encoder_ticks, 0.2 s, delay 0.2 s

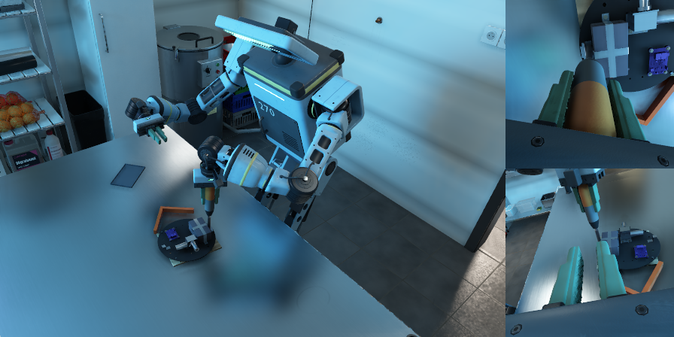R joints 55 26 -8 86 107 -89 116, 530 -175 256, 0 98 -19, 100 0 0, 16. L joints 86 26 -62 94 65 -105 -62, 526 139 169, 5 1 -100, 86 -50 3, 34. Torso joints 445. Base. Camera 1127 1029 1113, -53 -60 -60, -77 64 5
2677,2347,1953,3022,3265,1033,3369,16,3032,2349,1346,3115,2785,848,1337,34,445,0,0,2048

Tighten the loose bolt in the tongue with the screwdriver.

2676,2347,1953,3022,3264,1033,3369,16,3046,2356,1327,3117,2801,863,1345,0,446,0,0,2048
